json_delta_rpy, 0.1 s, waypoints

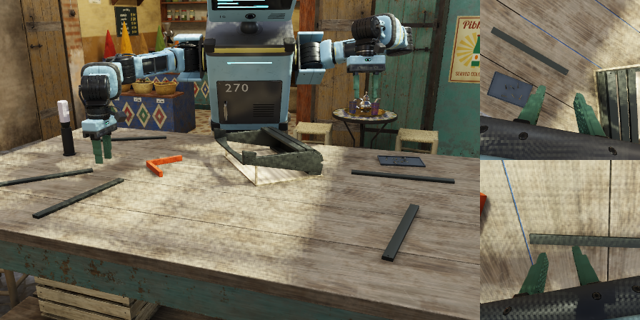R 646 -440 101, 0 0 -100, 97 -24 0, 38. L 484 369 254, 26 0 -97, 1 -100 0, 44. Base. Camera 1869 -11 498, -95 -2 -32, -1 100 -1

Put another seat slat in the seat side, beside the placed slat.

{"right": {"position": {"x": -0.7, "y": 0.5, "z": 1.5}, "rotation": {"roll": 0.1, "pitch": 0.0, "yaw": 4.7}}, "left": {"position": {"x": -0.1, "y": 0.3, "z": 0.4}, "rotation": {"roll": 0.1, "pitch": 0.0, "yaw": -0.4}}, "base": {"forward": -0.1, "left": -0.2, "turn_left": 0.0}}
